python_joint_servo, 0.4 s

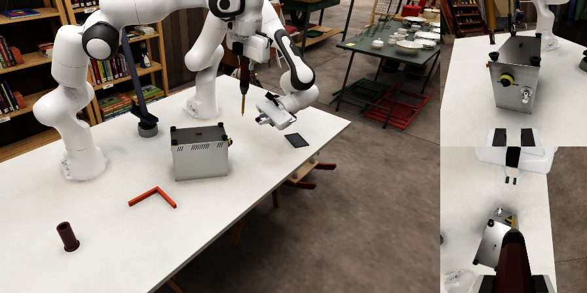R joints 28 26 26 65 -11 91 -26, 526 127 471, 0 0 -100, 98 -21 0, 34. L joints -9 24 4 118 57 91 33, 539 224 204, -37 -88 -29, -92 38 0, 14. Camera 1175 -675 847, -57 58 -58, 72 70 0
right.servo_j([0.487, 0.447, 0.461, 1.137, -0.195, 1.596, -0.457])
right.gripper.move(0.034)
left.servo_j([-0.161, 0.424, 0.075, 2.067, 0.993, 1.588, 0.578])
left.gripper.move(0.014)

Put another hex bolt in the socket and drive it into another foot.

right.servo_j([0.353, 0.143, 0.463, 1.494, -0.066, 1.519, -0.544])
right.gripper.move(0.024)
left.servo_j([-0.089, 0.586, 0.057, 1.753, 0.475, 1.698, 0.428])
left.gripper.move(0.013)
